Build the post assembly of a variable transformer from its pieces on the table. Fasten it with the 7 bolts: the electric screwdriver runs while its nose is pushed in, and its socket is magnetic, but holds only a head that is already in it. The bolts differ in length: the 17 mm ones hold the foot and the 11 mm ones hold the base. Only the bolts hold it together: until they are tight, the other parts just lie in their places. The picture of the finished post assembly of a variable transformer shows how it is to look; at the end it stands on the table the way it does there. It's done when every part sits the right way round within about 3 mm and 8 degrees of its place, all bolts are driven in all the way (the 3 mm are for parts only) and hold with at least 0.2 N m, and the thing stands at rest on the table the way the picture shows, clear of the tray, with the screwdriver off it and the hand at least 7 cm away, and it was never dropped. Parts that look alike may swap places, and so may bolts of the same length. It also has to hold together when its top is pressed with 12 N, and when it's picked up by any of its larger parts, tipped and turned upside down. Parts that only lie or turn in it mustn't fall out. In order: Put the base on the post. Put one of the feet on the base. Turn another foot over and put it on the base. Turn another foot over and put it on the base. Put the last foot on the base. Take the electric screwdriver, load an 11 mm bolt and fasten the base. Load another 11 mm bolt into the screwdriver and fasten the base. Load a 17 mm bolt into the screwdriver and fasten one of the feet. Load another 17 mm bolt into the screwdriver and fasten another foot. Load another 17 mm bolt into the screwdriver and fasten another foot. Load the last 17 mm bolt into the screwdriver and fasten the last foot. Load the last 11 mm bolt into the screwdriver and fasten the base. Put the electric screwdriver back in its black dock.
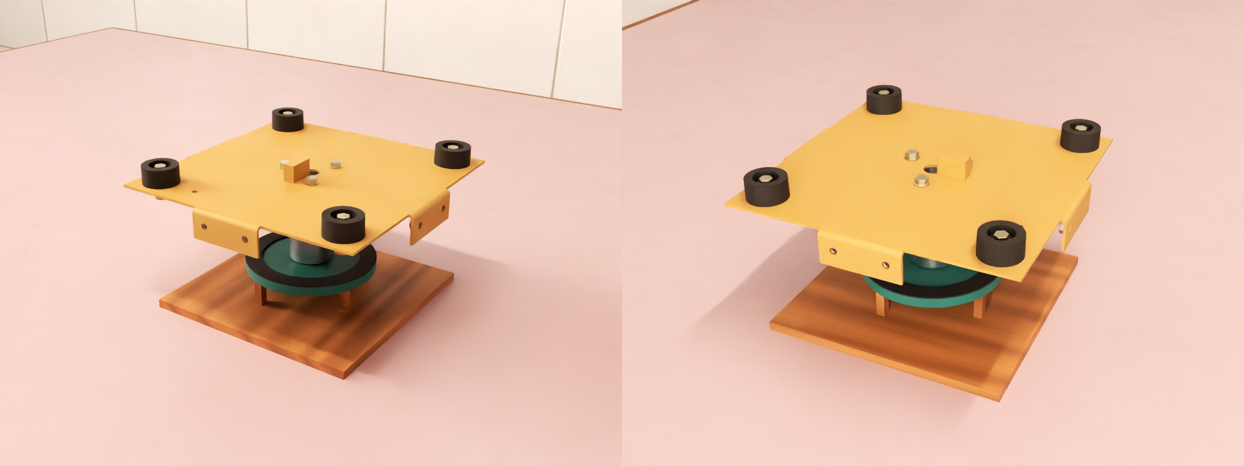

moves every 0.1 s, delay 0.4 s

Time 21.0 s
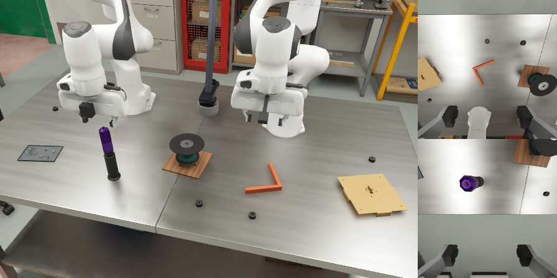C538 R417650462500600500597500476080e410565577 L540645456500600500403500524080e583560563

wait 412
R499500501500500500464 L501500500500500500460
R496502504 L505503501500500500460
R490504509 L511507501500499500460
R482508518 L521513501500497500463
R474512525 L531518502500497500500
R468515529 L539524502500496500500
R465517532 L543527502500496500500
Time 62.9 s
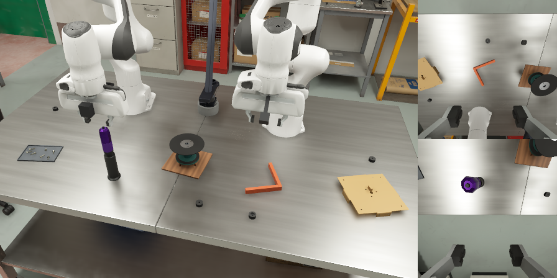C538 R416651464500600500597500476053e410564578 L542646456500600500403500524062e583560564

R464517534 L544527502500495500500
R465517534 L543526502500495500500
R465517534 L544527502500496500500
R465518535 L544528502499496499500
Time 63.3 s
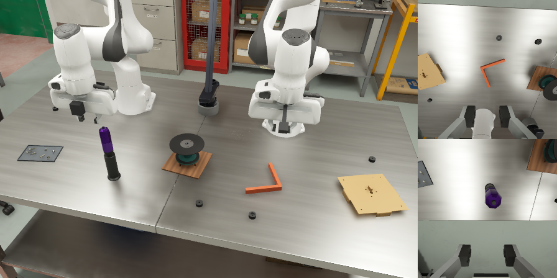C538 R404656475500600500597500476044e408562585 L556654457500600501402500519032e584560565

R464518536 L544527502499495499500
R465518536 L543526502500495500500
R466517536 L543526503500496500500
R466518536 L543526503500496499500
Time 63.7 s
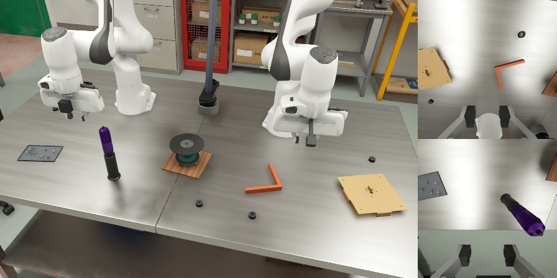C538 R387665491500600500597500476044e407560596 L577668458500600501401500512032e586560562

R467518536 L544526503499495499500
R468519538 L545525502499495500500
R469517539 L544525502500495500500
R469517540 L544525502500495499500
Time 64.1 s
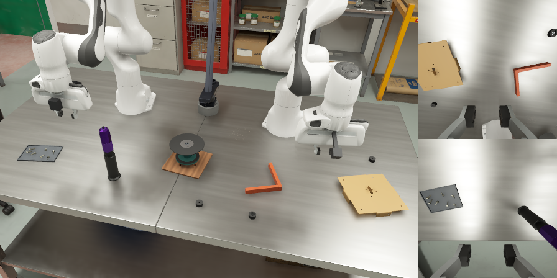C538 R374672505500600500597500476044e406560601 L594678459500600501400500507032e587560557

R469517541 L543526504500496499500
R470518542 L544528505500496499500
R472517543 L544529503499496499500
R473516544 L542530502499495499500
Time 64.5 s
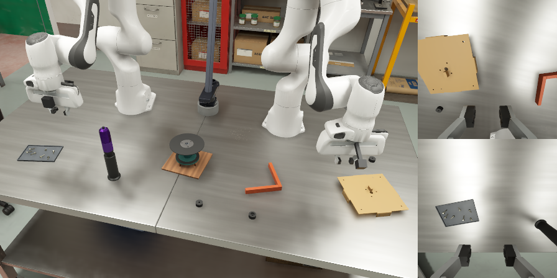C538 R358680524500600500597500476044e404560607 L615690460499600501400499499032e590562544

R474516544 L535529501500496500500
R475518543 L526527500500497500500
R476518543 L515521500
R476518543 L505515500
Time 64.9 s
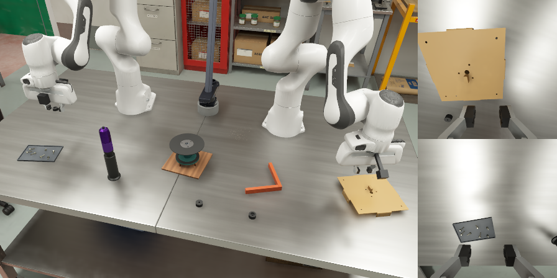C538 R347687540500600500597499476044e403560609 L632701462500600501400500494032e592565533

R477518544 L501508499
R478519545
R478518546
R478519546
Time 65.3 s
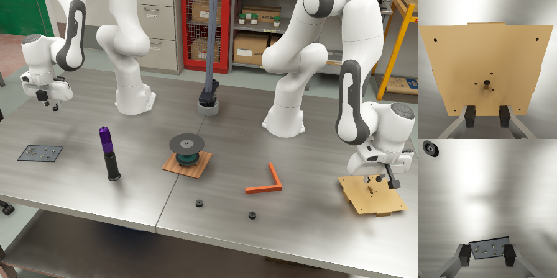C538 R335695561500600500597499476044e398560608 L641712462499600501400499490032e597573519

R478520545
R478521543
R479522537
R484524529
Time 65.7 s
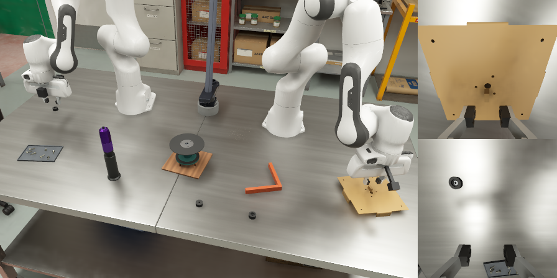C538 R327702579501600499597499476044e393561605 L641712462500600501400500490032e597573519

R491522517
R497517507
R499509501
hold
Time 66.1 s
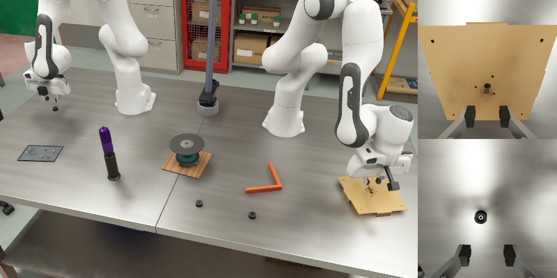C538 R318711596500600499597499476044e382565592 L641712462500600501400500490032e597573519

hold
hold
hold
hold
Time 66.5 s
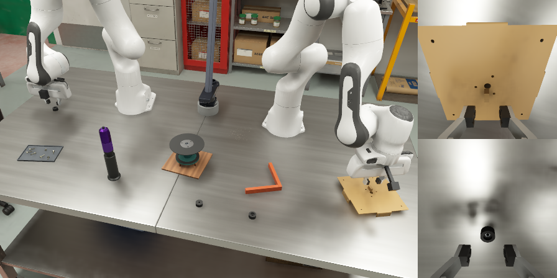C538 R317717599500600500597500476044e372570588 L641712462500600501400500490032e597573519

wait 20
R500503500 L500503499
R500507500 L501507499500499500500
R500511501 L501511499
R500513502 L501512499
R501513501 L500512499
R501510500 L499510499
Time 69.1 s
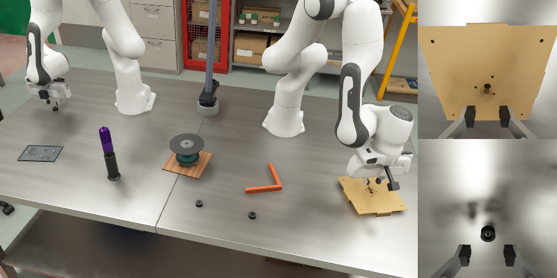C538 R317718599500600500597500476044e371571587 L641713462500600501401500490032e598574518

R500506500 L500506500
L500502500
hold
hold
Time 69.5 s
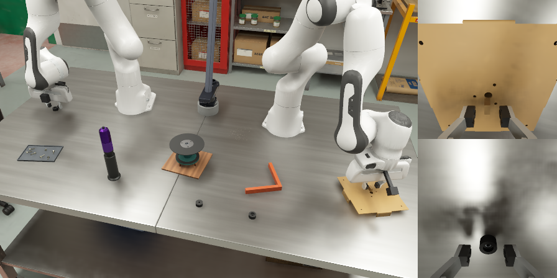C538 R317722599500600500597500476044e366574586 L642718461500600501401500489032e599576514

R500500500500500500460 L500500500500500500468
R500500500500500500460
R500500500500500500460
R500500500500500500460
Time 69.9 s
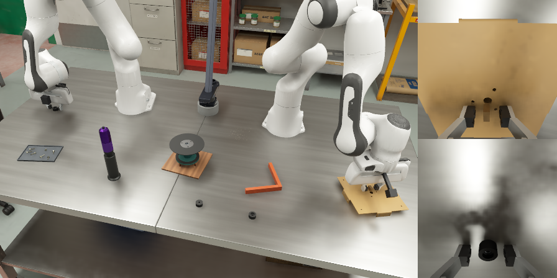C538 R317724599500600500597500476044e364575587 L641719461500600501401500489032e599577513

hold
hold
hold
hold
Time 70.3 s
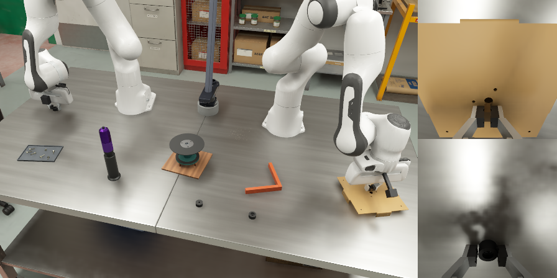C538 R317724599500600500597500476024e364575587 L641719461500600500401500489008e600577513

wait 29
L500499500
L500494501
L499487501500501500500
L494477501499506499500
L485470503500512500500
L470473506500519500500
L459479510500525500500
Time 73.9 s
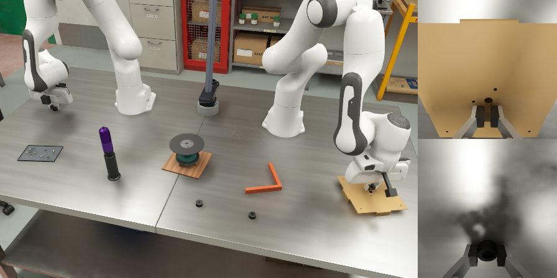C538 R317724599500600500597500476024e364575587 L641717462500600501401500490008e599576515

L453484512500528500500
L454484511500530500500
L453485511500531501500
L452485511500530501500
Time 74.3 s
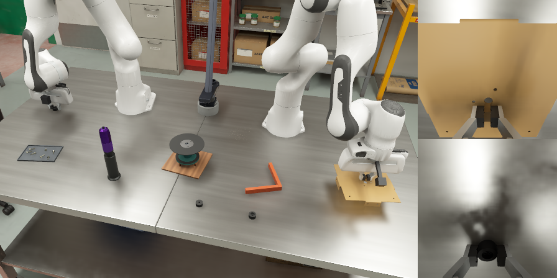C538 R317724599500600500597500476024e364575587 L632708464500600501401500512008e595570524

L452485511500530501500
L452485512500531501500
L451486512500531501500
L451487510500530500500
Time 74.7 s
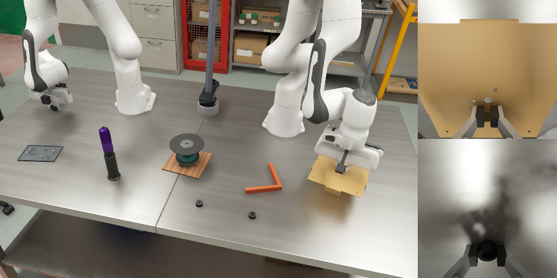C538 R317724599500600500597500476024e364575587 L612702469501600500416500555008e590564537

L451487510501530500500
L450488510500531501500
L450489511500531501500
L450490511500531501500
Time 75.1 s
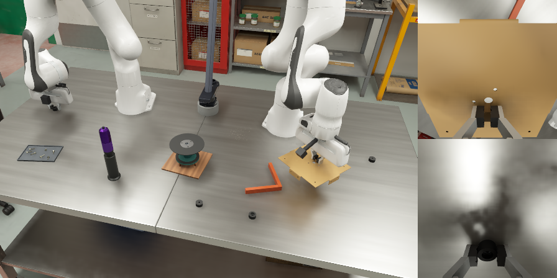C538 R317724599500600500597500476024e364575587 L591696474501600500450500587008e587561550

L450490511500530501500
L450491512501530501500
L450492512501531501500
L450494512500531501500
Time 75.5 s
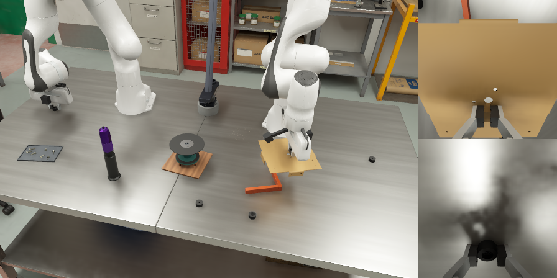C538 R317724599500600500597500476024e364575587 L570692479501600500495500600008e585560559

L450495512500531501500
L450497512500531501500
L449497513501530501500
L448497514501530501500
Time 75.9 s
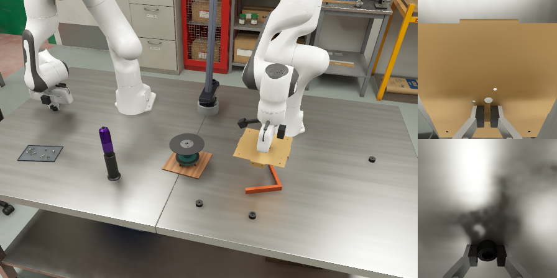C538 R317724599500600500597500476024e364575587 L546689485501600500546500589008e584560562

L449498513500531501500
L449499513500531501500
L449500513500530501500
L448500513500530500500
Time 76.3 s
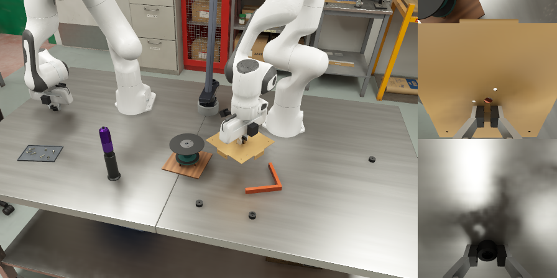C538 R317724599500600500597500476024e364575586 L527688490501600500577499563008e581560559

L449500512500529500500
L450501511501528501500
L455505510501527501500
L461510508500525501500
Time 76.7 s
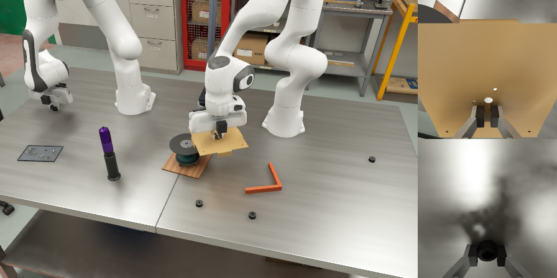C538 R317724599500600500597500476024e364575587 L505688496501600499598499521008e574561554

L471514506500519501500
L480517504500512501500
L489516502500505501500
L496513500
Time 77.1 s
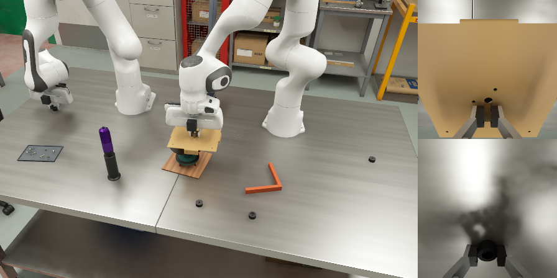C538 R317724599500600500597500476024e364575587 L485690501501600500598499479008e563564548

L499506499
hold
hold
L500499500
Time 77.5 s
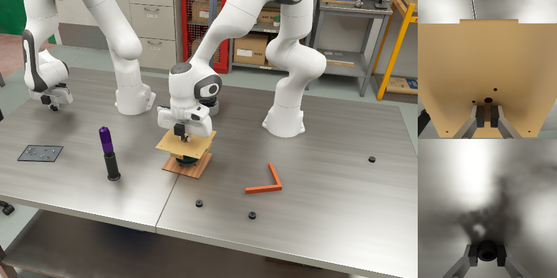C538 R317724599500600500597500476024e364575586 L478697502501600499593499463008e555568542

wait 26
L500499500
L500500499
L500501498
L501501499
L501501500
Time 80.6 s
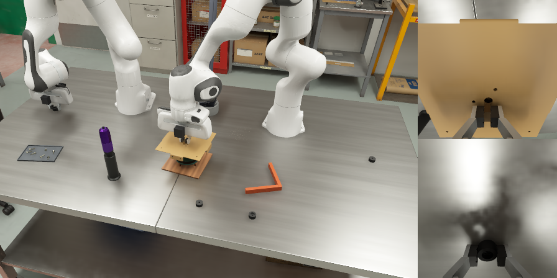C538 R317724599500600500597500476024e364575587 L478699502500600499593500464008e553568541

hold
L500500500
hold
hold
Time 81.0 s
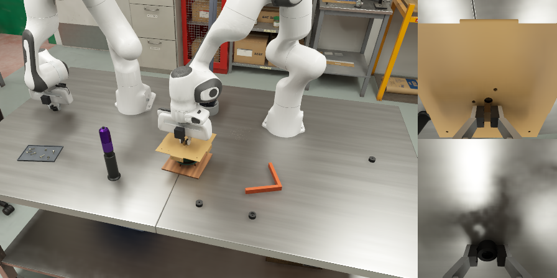C538 R317724599500600500597500476024e364575587 L478699502500600499593500464008e553569540

L500499499
L500500499
hold
L500500500
L500500500
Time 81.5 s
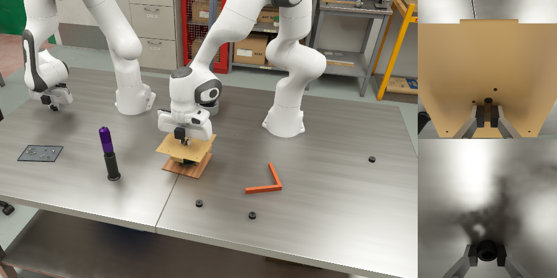C538 R317724599500600500597500476024e364575587 L478700502500600499593500464008e553569540

L500500501
hold
L500499500
hold
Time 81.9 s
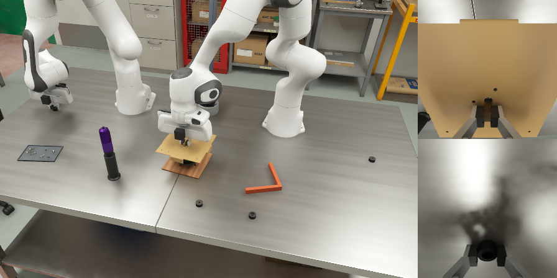C538 R317724599500600500597500476024e364575587 L478701501500600499593500464008e552569540

L500501500500500500516
hold
hold
L500500500
hold
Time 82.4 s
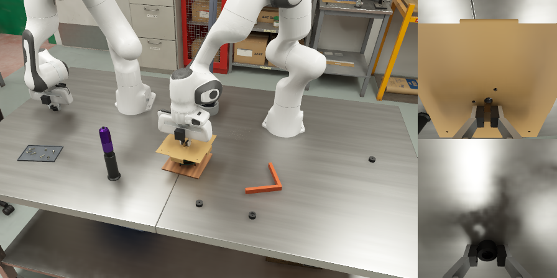C538 R317724599500600500597500476024e364575587 L478701501500600499593500464008e552569539

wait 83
R500497500 L500497500
R501491500 L500490500
R504482496 L504483499500497500500
R511476489 L511477497500492499500
R512479487e531484501 L513480496501491499500
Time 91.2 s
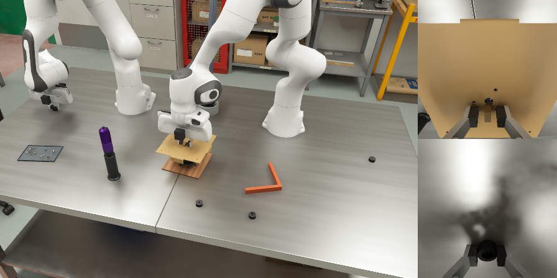C538 R317724599500600500597500476024e364575587 L478701502500600499593500464024e552569539

R508490493e518494492 L507490498500495500500
R502498498e507501484
Re504504481
Re504505479 L500500500
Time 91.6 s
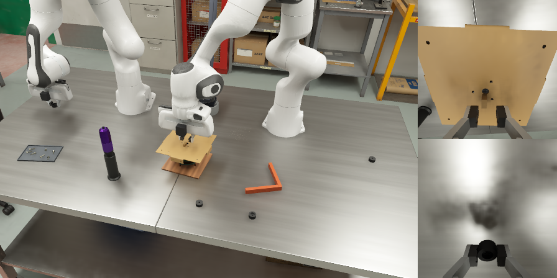C538 R319717597500600500597500476024e373570587 L480695501501600499595499469024e557566543

Re505506477
R500501500e507507474
Re508509472
Re510511470
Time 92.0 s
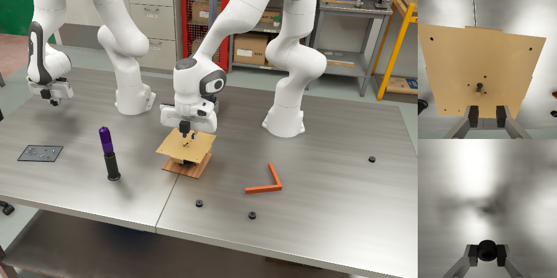C538 R321714595500600500597500476024e378569583 L482692501500600499596499473024e559565545

Re512513468
Re514516465
Re516520463
Re518524461
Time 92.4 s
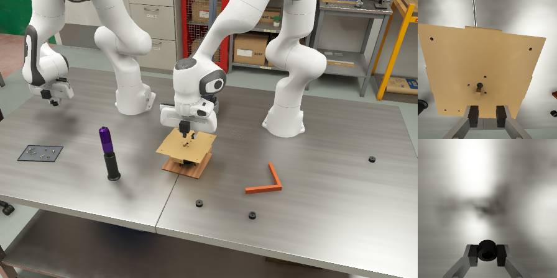C538 R321715595500600500597500476024e381572572 L482692501501600499596499473024e559565545

Re520528461
Re522532462 L501500499500499500520
R511496488e532519476 L515498496500491500500
R526492472 L535494492500479500500
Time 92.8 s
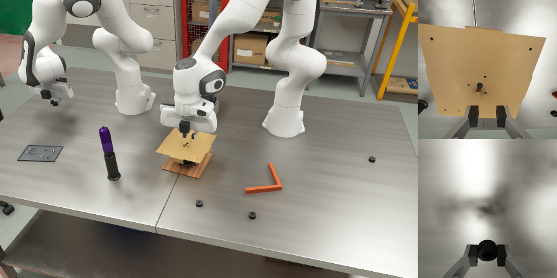C538 R321715595500600500597500476024e389581553 L482692501501600499596499473024e559565545

R535491463e555484510 L548492489500472500500
R537492462 L551492488500469500500
R538493462 L552493488500468500500
R539493463e553489524 L553492490500468500500
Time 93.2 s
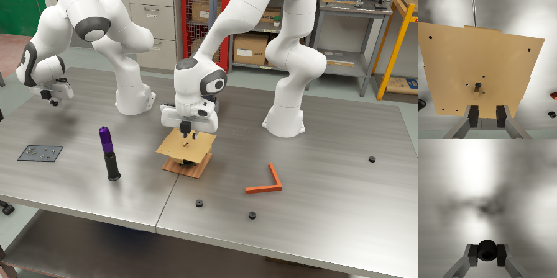C538 R324713592500600500597500476024e404588544 L487691499501600499599499483036e563564547

R538494463 L553493490501469499500
R537494463 L552494488500469499500
R537494463 L551496489500468499500
R538493463e544501535 L551497491500468500500
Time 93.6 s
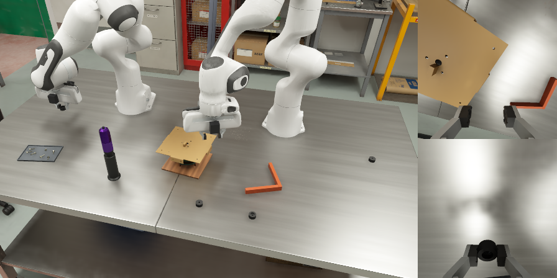C538 R340710575500600500597500475024e427582552 L509688494500600499596500529044e575560555

R539493463 L552497494500469500500
R540493464 L553498495500469499500
R540493465 L553499495500468499500
R541493465 L552501496500468499500
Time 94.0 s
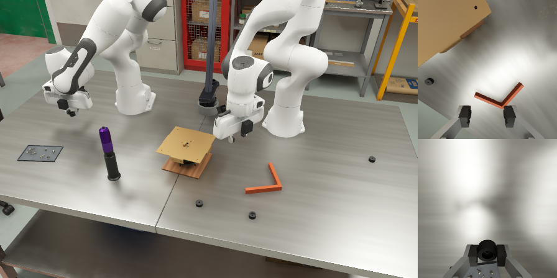C538 R354707561500600500597500475024e442580562 L528686490500600500575500566044e583560561

R542492466 L551503498500468499500
R542492469e520508533 L549504499500469499500
R536493475 L541504500500474499500
R527495482 L530502501500481499500e507501504
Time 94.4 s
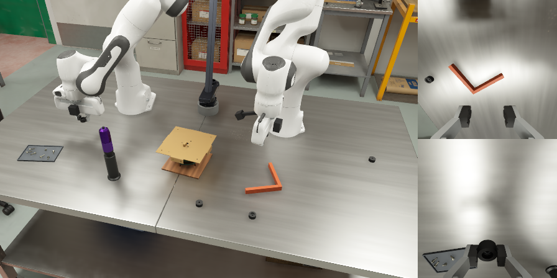C538 R371704546499600500597501475024e458582578 L551685488500600500536500593044e589560571

R521496486 L524502501500485499500e526503502
R520496487 L522502501500486499500e534505501
R523496485 L525504502500484499500e531506502
R532495479 L536505503500477499500e526507506
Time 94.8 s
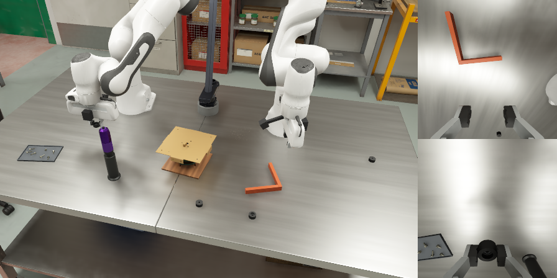C538 R389701533499600501597501475024e467586593 L571687487499600500492500600044e588561576

R541493474 L546508505500471500500e516505508
R545491474 L551509508500469500500e507504507
R545491475 L551510510500469499500
R547492476 L551511511500469499500e493497495
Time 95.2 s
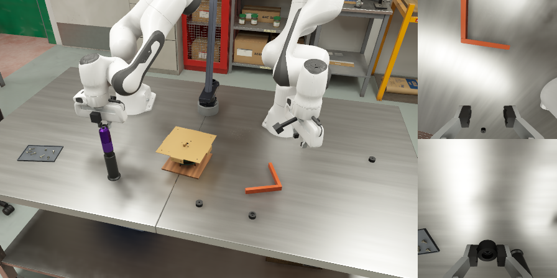C538 R398699526500600500597500476024e469587598 L581688488500600500469500595044e601563577

R548493476 L551514512501468499500
R548493477 L551516512500468499500
R546493477e505507502 L550517512500469499500
R546493476 L550516512500469500500
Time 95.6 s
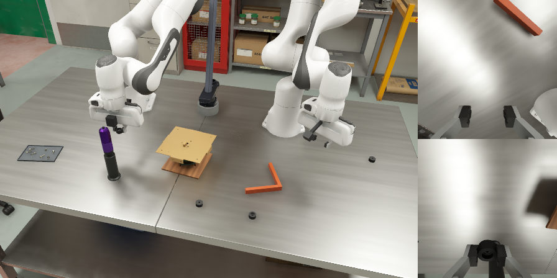C538 R417696515499600500597501475024e472589605 L602691491500600500430500572044e604564580

R543494476 L547515512500469500500
R533499481e505507493 L541513511500474499500
R524504486 L535511509500478499500
R519506489 L532509508500480499500
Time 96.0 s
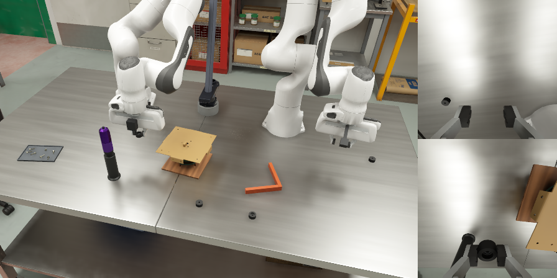C538 R438693505499600500597501476024e474592607 L624698496500600500405500532044e602562571

R512506493 L529508506501483498500e484504453
R505507497 L525508505501487498500
R502507499 L521509505500488499500
R501506499 L521509506500487499500
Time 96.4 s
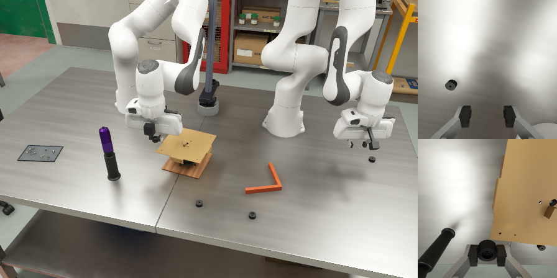C538 R453692497499600500597501476024e476595604 L641703501498600500400498491044e601562556

R500504499 L522512506501485499500
L522517506501483499500
L516519505500488500500
L507516502
